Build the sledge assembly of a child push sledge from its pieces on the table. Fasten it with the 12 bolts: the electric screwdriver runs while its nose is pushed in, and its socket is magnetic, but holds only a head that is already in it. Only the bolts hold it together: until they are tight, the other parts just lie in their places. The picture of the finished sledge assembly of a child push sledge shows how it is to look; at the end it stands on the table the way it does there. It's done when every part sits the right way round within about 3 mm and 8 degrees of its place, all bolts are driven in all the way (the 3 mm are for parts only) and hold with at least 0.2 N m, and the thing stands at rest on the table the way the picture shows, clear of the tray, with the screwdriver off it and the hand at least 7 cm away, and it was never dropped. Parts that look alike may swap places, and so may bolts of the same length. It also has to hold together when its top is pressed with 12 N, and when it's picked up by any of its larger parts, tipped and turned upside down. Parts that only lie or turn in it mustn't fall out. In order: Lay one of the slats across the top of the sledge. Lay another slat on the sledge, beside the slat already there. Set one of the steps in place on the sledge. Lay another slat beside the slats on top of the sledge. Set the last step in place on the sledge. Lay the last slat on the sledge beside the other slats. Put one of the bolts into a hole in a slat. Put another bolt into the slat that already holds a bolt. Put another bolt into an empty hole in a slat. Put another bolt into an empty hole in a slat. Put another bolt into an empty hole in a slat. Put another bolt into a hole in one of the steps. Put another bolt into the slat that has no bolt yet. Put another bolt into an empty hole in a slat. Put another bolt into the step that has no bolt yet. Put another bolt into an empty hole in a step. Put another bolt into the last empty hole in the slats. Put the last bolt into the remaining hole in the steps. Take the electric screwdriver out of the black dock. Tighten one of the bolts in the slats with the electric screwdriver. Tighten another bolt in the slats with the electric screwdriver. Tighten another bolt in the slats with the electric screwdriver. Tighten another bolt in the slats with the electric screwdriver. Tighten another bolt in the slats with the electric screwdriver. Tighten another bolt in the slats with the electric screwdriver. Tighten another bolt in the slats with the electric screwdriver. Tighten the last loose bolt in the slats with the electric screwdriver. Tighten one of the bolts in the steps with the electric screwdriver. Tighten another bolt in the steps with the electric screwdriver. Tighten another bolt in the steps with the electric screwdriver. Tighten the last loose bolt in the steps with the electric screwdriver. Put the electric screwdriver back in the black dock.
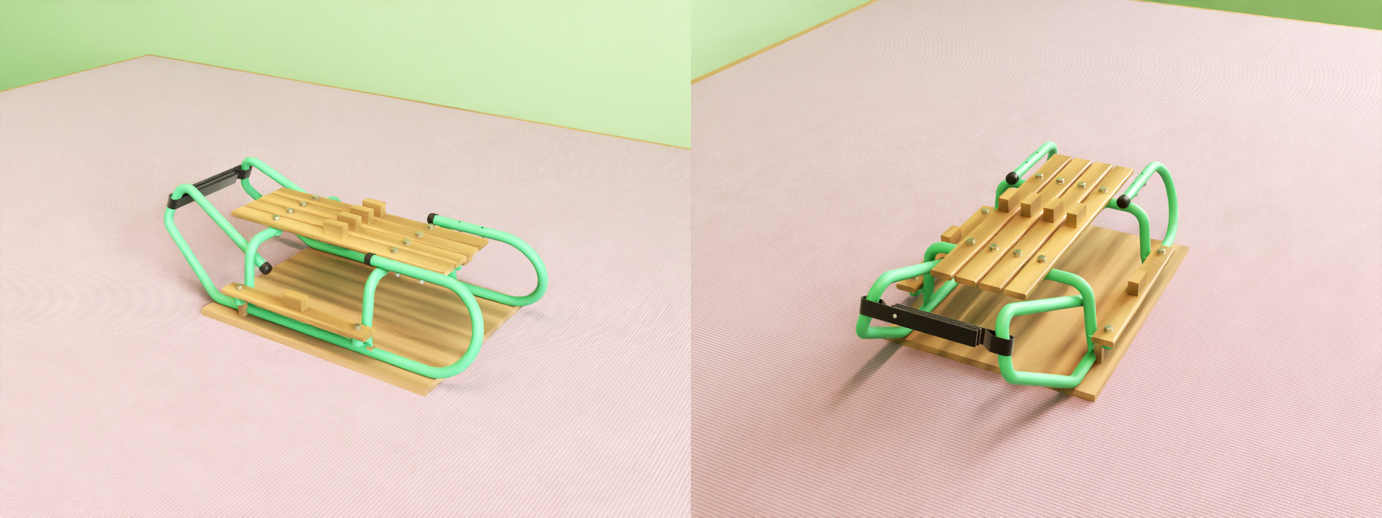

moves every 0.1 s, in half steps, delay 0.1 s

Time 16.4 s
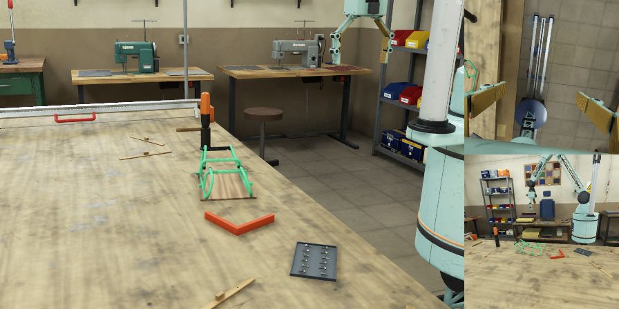C518 R613547672500600503595499532176e630374596

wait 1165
B503500500
B512500500
B525500500
B537500500
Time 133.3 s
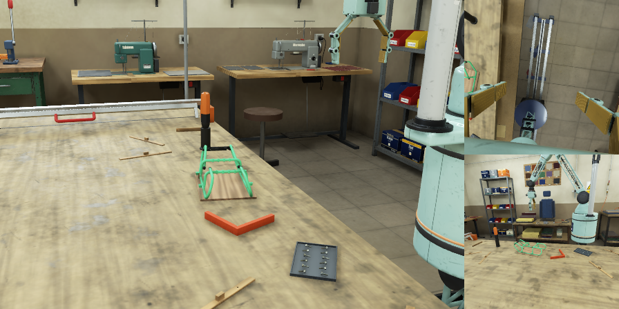C518 R611547676500600503595499532176e628374600

B547500499
B554501499
B558501500
B559500500
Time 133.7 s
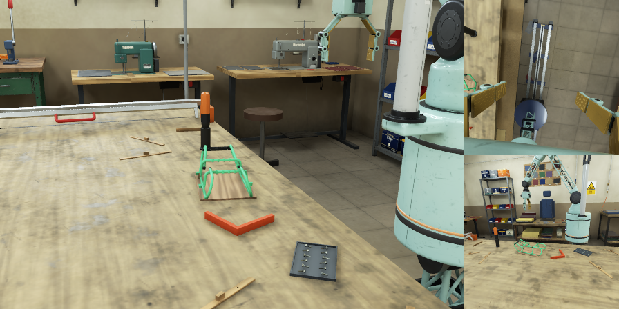C518 R605547695500600503595500532176e623374616

B556500499
B550500499
B542500500
B532501500
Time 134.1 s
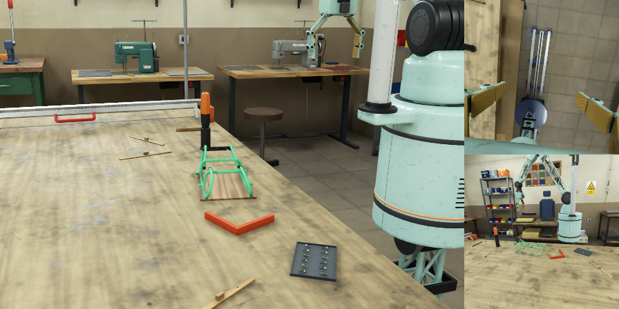C518 R599547717500600502595499532176e616374639

B520501500
hold
B500499503
B499500508
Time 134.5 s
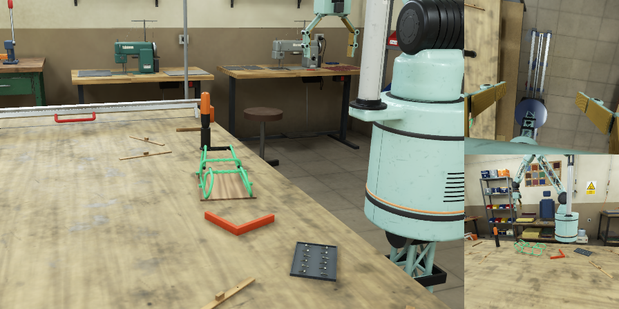C518 R596547724500600502595500532176e612374649

B500500514
B500500520
B500500525
B501500531
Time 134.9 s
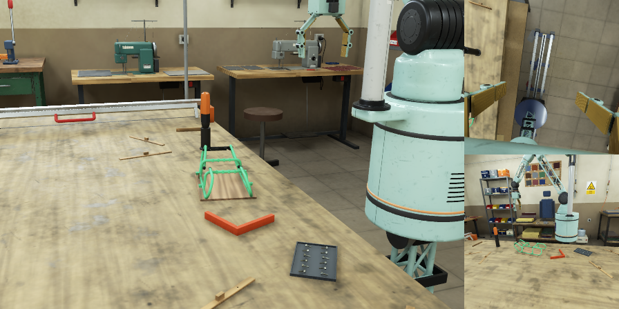C518 R588547722500600502593500537176e609374647

B501500536
B500500541
B500500546
B500500550
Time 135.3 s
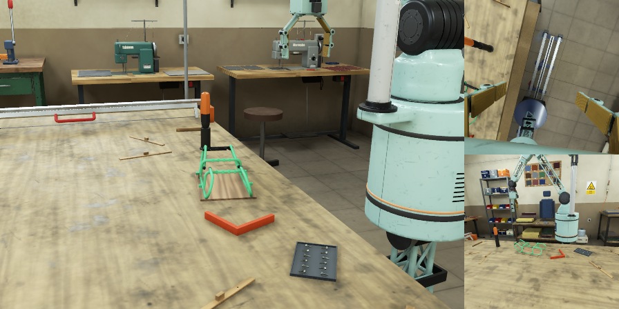C518 R567547715500600502587499549176e596374643

B500500555
B500500559
B500500563
B500500567
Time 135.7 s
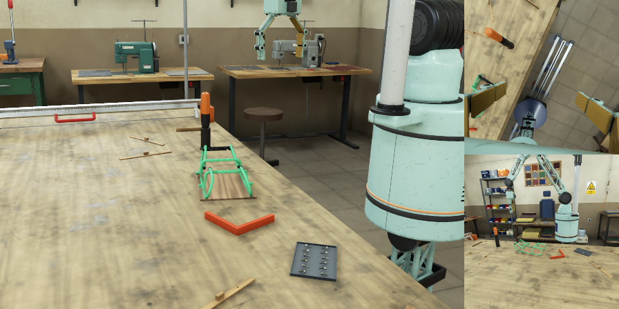C518 R540547701500600502577499563176e581374635

B500500570
B500500573
B500500576
B500500579
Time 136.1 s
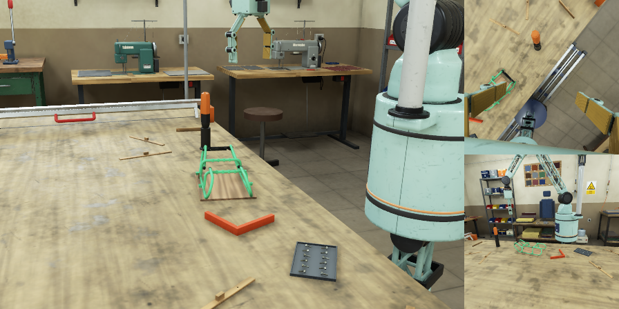C518 R510547677499600502562499579176e565374622

B500500581
B500500583
B500500584
B500500585
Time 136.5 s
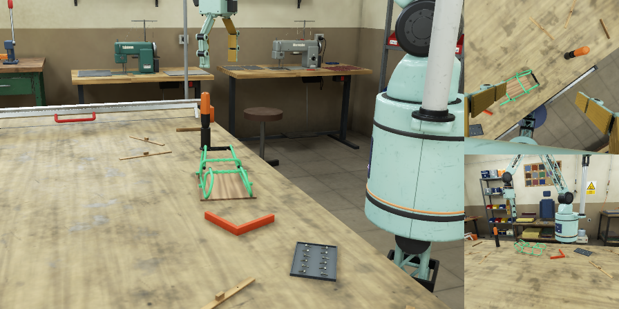C518 R484547643499600502540498592176e551374604

B500500585
B500500585
B500500586
B500500586
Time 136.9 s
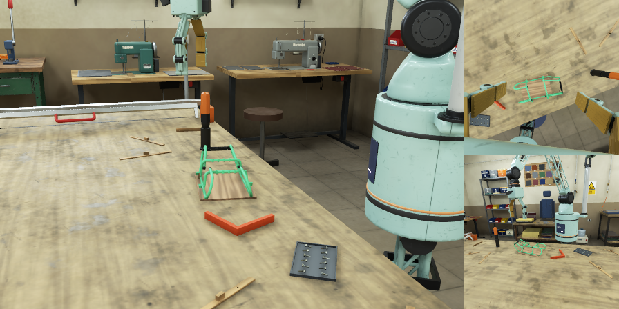C518 R467547602499600502515498599176e542374581

B500500585
B500500583
B500500581
B500500580
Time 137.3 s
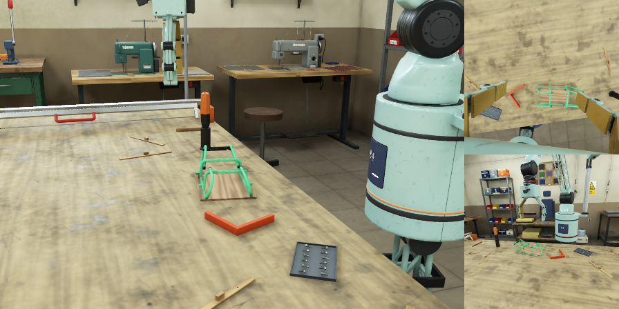C518 R461547559498600502490498599176e538374557

B500500578
B500500575
B500500572
B500500569
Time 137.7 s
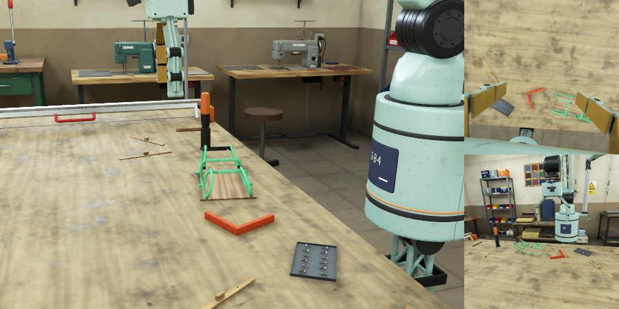C518 R464547524498600501470498595176e540374541

B500500565
B500500561
B500500558
B500500554
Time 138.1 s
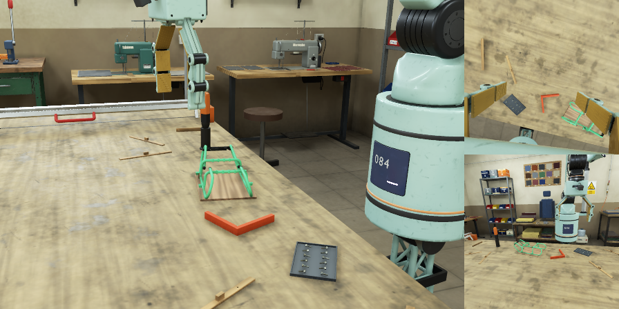C518 R475547489497600501450498587176e547374519

B500500549
B500500543
B500500538
B500500534
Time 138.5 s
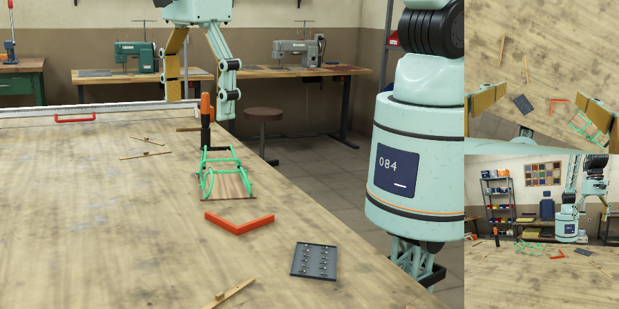C518 R485547470497600500440498580176e551374510

B500500529
B500500523
B500500517
B500500512
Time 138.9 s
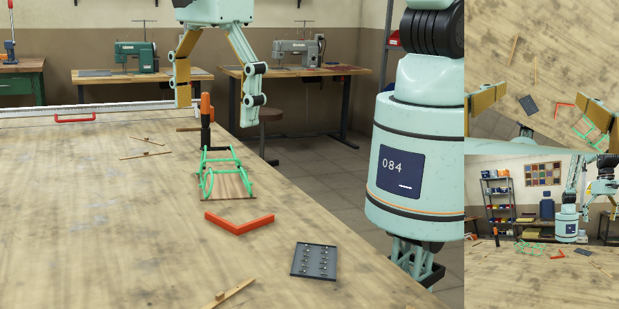C518 R493547458497600499433499574176e556374502

B500500506
hold
hold
hold
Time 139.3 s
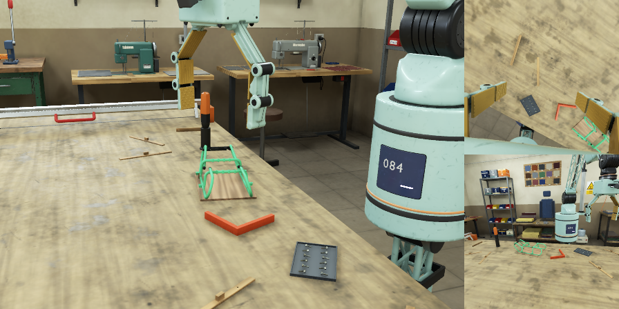C518 R494547456498600499432499574176e557374502

hold
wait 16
R500500500500502500496
R500502500500506500500
R501504499500510500484
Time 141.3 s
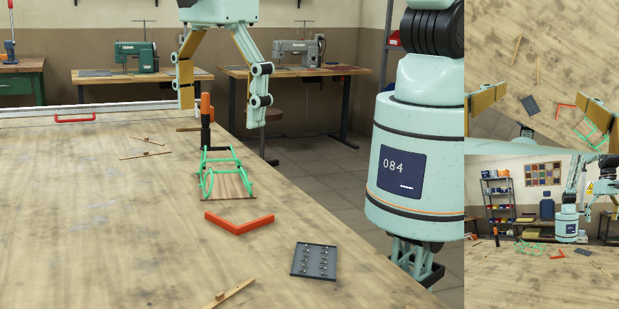C518 R494547456498600499433499575176e557374502

R501506496500518500500
R500508494500528500487
R500510494500532500500
R500510494500534500485
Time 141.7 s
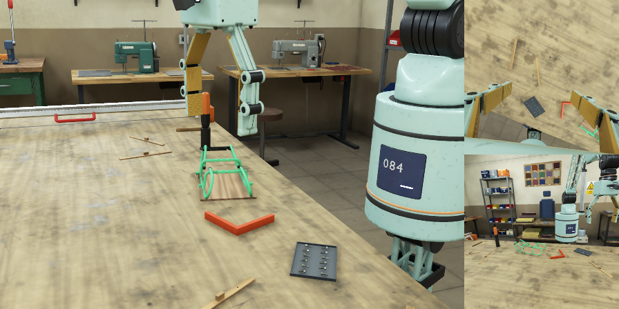C518 R494549455498600499447499585146e556375500

R500510494500534500500
R500510494500534500486
R500510494500534500500
R501508496499536501486
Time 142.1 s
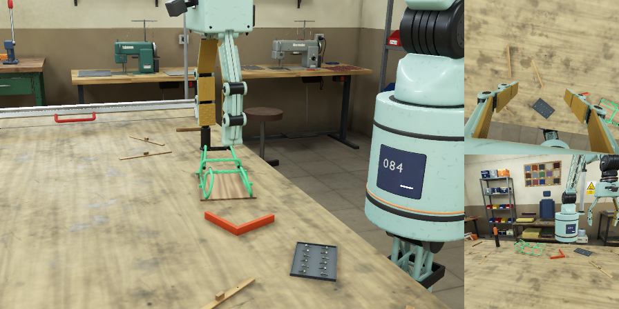C518 R494551454498600501471499596120e554377499

R501510496499536501500
R501512496500534500485
R500512494500534500500
R500512494500534500485
